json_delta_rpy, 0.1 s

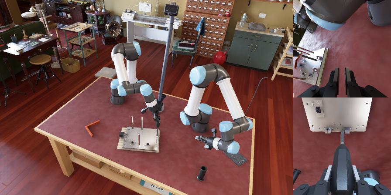R 361 129 232, -11 32 -94, -94 -34 -1, 32. L 339 449 148, -40 -76 -51, -37 64 -67, 10. Camera 1371 488 1252, -72 -33 -61, -42 91 2

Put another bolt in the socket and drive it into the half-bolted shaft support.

{"right": {"position": {"x": 0.1, "y": 0.0, "z": 0.0}, "grip": 0.26}, "left": {"position": {"x": -2.3, "y": 14.3, "z": -1.4}, "rotation": {"roll": 1.0, "pitch": -3.6, "yaw": -0.8}}}
